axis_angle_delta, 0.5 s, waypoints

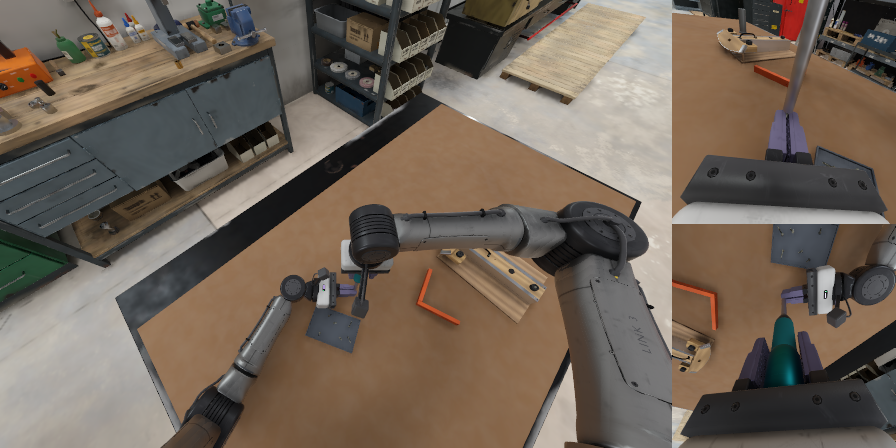R 393 -57 272, 0 1 -100, -1 100 1, 34. L 392 -47 75, 0 -99 -13, -100 0 0, 2. Base. Head 0 60. Camera 227 0 763, 50 0 -87, 0 -100 0

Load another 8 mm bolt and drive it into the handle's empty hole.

right position: 0.0 -0.1 -0.8; gripper: 0.0
left position: 0.0 0.0 0.0; rotation: -0.99 0.00 0.10 0.1; gripper: 0.0
base: 0.0 0.0 0.0
